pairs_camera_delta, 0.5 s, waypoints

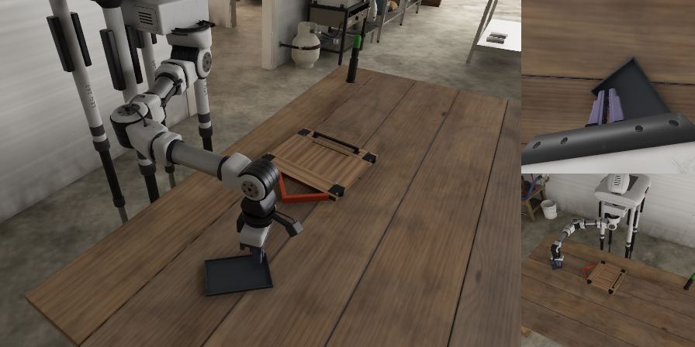R -5 190 817, -1 80 60, -30 57 -76, 6. Base. Camera 672, 0 -80 -60

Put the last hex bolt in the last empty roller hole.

position x=-2 y=+2 z=-3 rotation rx=+0.4 ry=-32.5 rz=-24.5 grip=-1 | base forward=+0 left=+0 turn_left=+0.0
